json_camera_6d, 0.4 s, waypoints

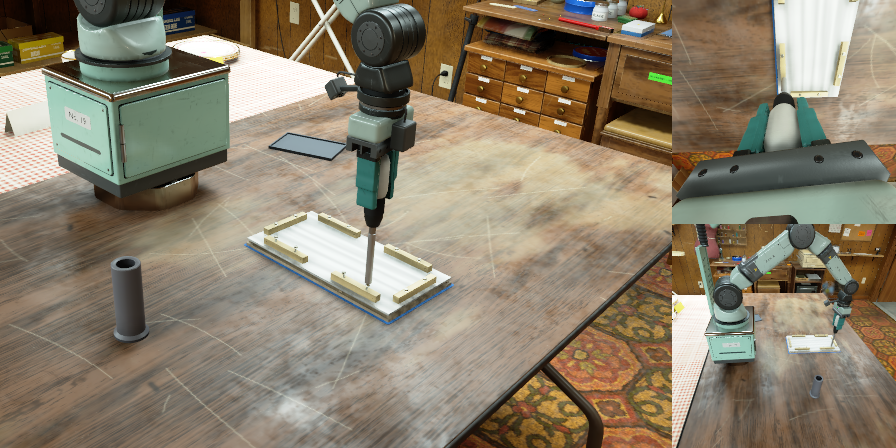R 55 -43 1117, -5 89 46, 56 -35 75, 35. Camera 655, 5 -89 -46
{"arm": {"position": [0.055, -0.043, 1.117], "rotation": [-0.826, -0.295, 0.481, 0.562, -0.351, 0.749], "gripper": 0.035}}

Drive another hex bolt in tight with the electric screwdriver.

{"arm": {"position": [0.054, -0.039, 1.118], "rotation": [-0.826, -0.295, 0.480, 0.561, -0.351, 0.749], "gripper": 0.025}}
